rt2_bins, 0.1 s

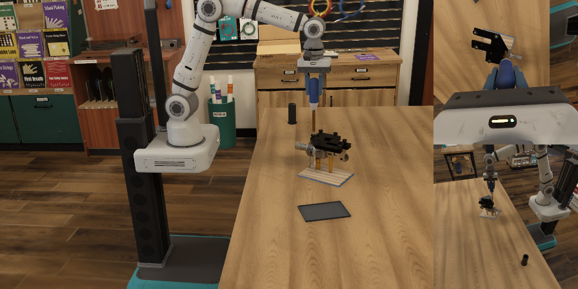R 577 -68 324, 0 -2 -100, -98 20 -1, 34. Base. Camera 529 -1617 758, -19 91 -38, 98 18 -7

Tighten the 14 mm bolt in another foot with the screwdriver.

0 128 127 127 128 128 128 254 128 128 128
